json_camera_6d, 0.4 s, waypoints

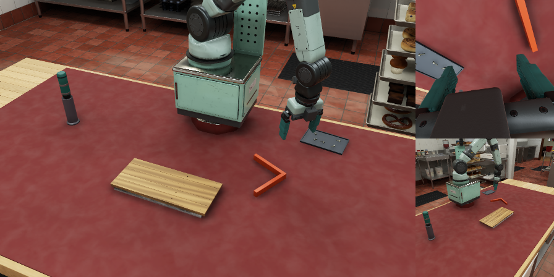R 281 -25 1210, -3 72 70, -94 22 -26, 94. Camera 811, -1 -81 -59
{"arm": {"position": [0.281, -0.025, 1.210], "rotation": [0.337, 0.665, -0.667, -0.941, 0.215, -0.261], "gripper": 0.094}}

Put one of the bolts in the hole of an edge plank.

{"arm": {"position": [0.355, -0.070, 1.260], "rotation": [0.746, 0.523, -0.412, -0.652, 0.450, -0.610], "gripper": 0.094}}
